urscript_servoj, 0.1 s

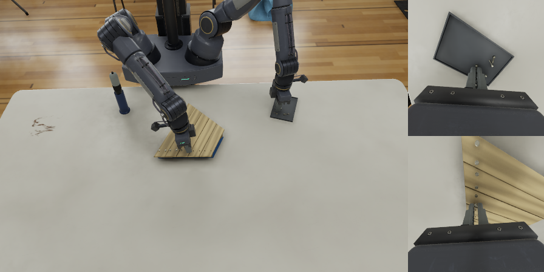R joints -20 70 11 61 -25 57 -56, 562 83 51, -1 15 -99, -100 -9 -1, 8. L joints 46 29 4 110 -32 31 -100, 329 461 15, 0 0 -100, 99 12 0, 2. Torso joints 478. Base. Camera 1290 173 1011, -63 -2 -77, 1 100 -4
servoj([-0.3439, 1.2191, 0.1981, 1.0652, -0.4394, 1.0010, -0.9736]) # right
rq_move(236) # right
servoj([0.8100, 0.5070, 0.0640, 1.9151, -0.5590, 0.5454, -1.7534]) # left
rq_move(251) # left
set_torso([0.478])
set_base([0.000, 0.000, 0.0000])

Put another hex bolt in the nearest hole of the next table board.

rq_move(235) # right
servoj([0.8118, 0.5093, 0.0642, 1.9149, -0.5581, 0.5447, -1.7548]) # left
rq_move(255) # left
set_base([0.000, 0.000, 0.0001])
